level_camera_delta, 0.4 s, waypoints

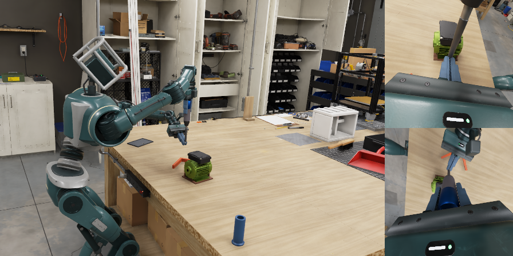R 0 466 1930, 0 100 0, 43 0 90, 35. L -7 648 1942, 43 47 -77, -88 0 -48, 2. Base. Camera 795, 2 28 96, 100 -6 0

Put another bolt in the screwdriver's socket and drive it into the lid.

R500498500500500500465 L500501500500500500508 B500500500
